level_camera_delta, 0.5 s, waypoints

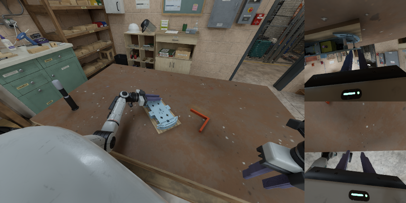R 344 414 71, 0 100 0, 88 0 -47, 44. L 47 504 583, 89 31 33, -35 -1 94, 20. Base. Head 33 43. Camera 557, 0 68 73, 100 0 0

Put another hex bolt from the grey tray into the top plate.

L475463496517508514500 B500500500
